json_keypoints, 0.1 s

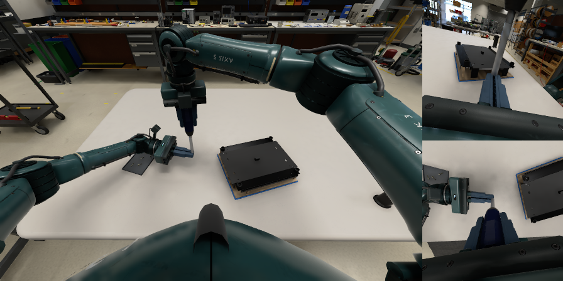R 479 71 1002, 0 0 -100, 17 -99 0, 29. L 481 80 848, -17 -98 -7, -98 17 0, 3. Base. Head 0 45. Camera 111 0 1291, 71 0 -71, 0 -100 0
{"right": {"points": [479.0, 71.0, 1122.4, 475.1, 95.0, 1002.4, 483.2, 47.0, 1002.4]}, "left": {"points": [501.5, 197.4, 856.5, 469.6, 81.5, 847.8, 491.8, 77.6, 847.8]}, "base": [0.0, 0.0, 0.000], "head": [0.000, 0.786]}

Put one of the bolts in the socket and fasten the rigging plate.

{"right": {"points": [479.0, 70.9, 1122.4, 477.1, 81.1, 1002.4, 480.5, 61.2, 1002.3]}, "left": {"points": [501.5, 197.4, 856.2, 462.7, 82.7, 847.7, 498.7, 76.4, 847.8]}, "base": [0.0, -0.1, 0.000], "head": [0.002, 0.786]}
